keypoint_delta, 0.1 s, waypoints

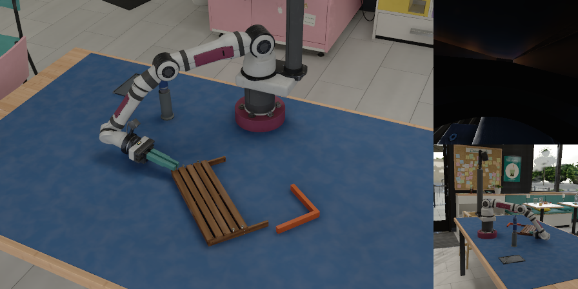R -192 1092 1310, 84 15 -51, 52 3 86, 6. Camera 1130, -3 61 79, 100 6 0

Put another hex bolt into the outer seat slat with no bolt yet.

R500500499493500490507500514
